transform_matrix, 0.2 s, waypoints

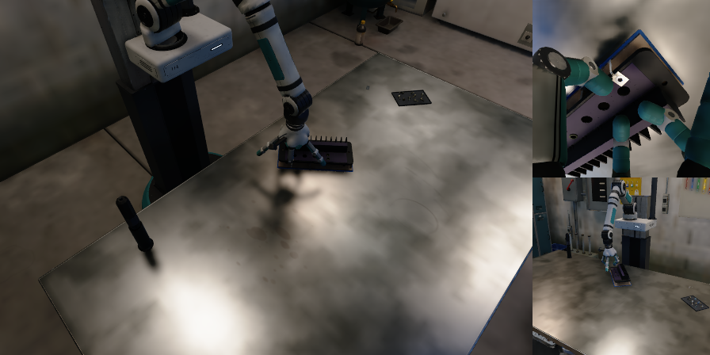R 566 109 75, -10 9 -99, -54 83 13, 35, tips 0 -26 132, 112 -37 129, 15 20 133, -15 21 132, -113 -36 129. Base. Camera 1119 -578 973, -46 46 -76, 72 70 -1
matrix: -0.838 -0.537 -0.098 0.566 -0.545 0.834 0.089 0.109 0.034 0.128 -0.991 0.075; gripper: 0.035; thumb: 0.000 -0.026 0.132; index: 0.112 -0.037 0.129; middle: 0.015 0.020 0.133; ring: -0.015 0.021 0.132; little: -0.113 -0.036 0.129
base: 0.000 0.000 0.000

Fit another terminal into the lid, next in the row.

matrix: -0.731 -0.675 -0.101 0.567 -0.682 0.726 0.083 0.108 0.018 0.130 -0.991 0.068; index: 0.112 -0.037 0.130
